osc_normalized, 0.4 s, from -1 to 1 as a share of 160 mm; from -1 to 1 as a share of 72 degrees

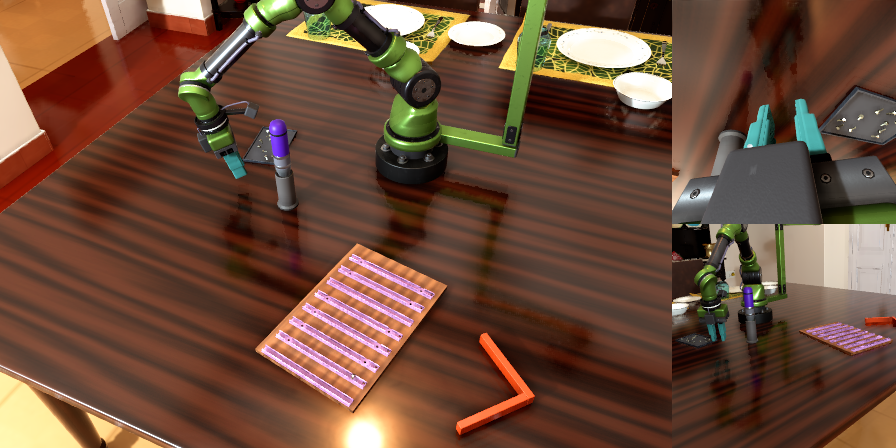R 223 -339 52, -16 18 -97, -75 -66 0, 26. Camera 1064 321 819, -66 -33 -68, -41 91 -4

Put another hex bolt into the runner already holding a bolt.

[-0.444, 0.022, -0.022, -0.107, -0.040, -0.456, 0.46]
